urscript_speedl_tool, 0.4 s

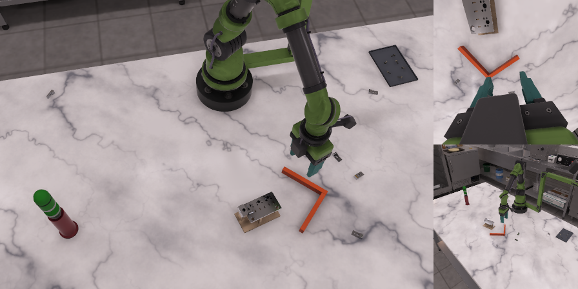R 218 980 525, 0 100 0, -51 0 86, 60. Camera 1096, 0 86 50, 100 0 0

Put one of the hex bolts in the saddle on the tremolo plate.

speedl(in_tool([-0.236, 0.043, -0.015, -0.01, 0.01, -0.13]), a=5)
rq_move(93)
